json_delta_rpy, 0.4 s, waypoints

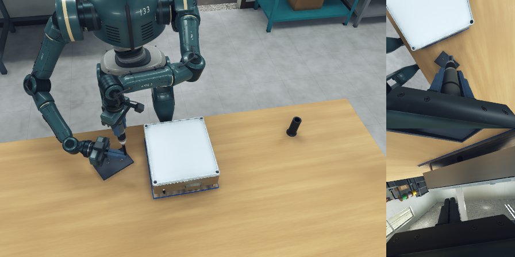R 464 -93 878, 35 93 -7, -94 35 0, 1. L 466 -85 1051, 1 1 -100, 82 -58 0, 30. Base. Camera 1211 -20 1978, -60 16 -79, 21 98 4

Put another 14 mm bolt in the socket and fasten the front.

{"right": {"position": {"x": 0.0, "y": 0.3, "z": 0.1}, "grip": 0.08}, "left": {"position": {"x": 0.0, "y": 0.1, "z": 1.1}, "rotation": {"roll": -0.5, "pitch": 0.1, "yaw": 0.0}, "grip": 0.00}, "base": {"forward": 0.0, "left": -0.1, "turn_left": 0.0}}
